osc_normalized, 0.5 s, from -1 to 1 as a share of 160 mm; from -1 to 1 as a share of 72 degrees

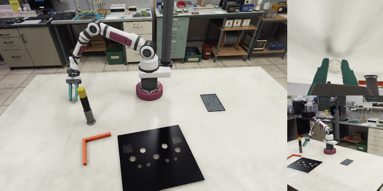R 67 -462 23, 72 -1 -69, 1 100 0, 23. Camera 883 -28 675, -78 -1 -62, 2 100 -3

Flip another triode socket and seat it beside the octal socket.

[0.154, 0.237, 0.416, -0.087, 0.157, 0.186, 1.00]
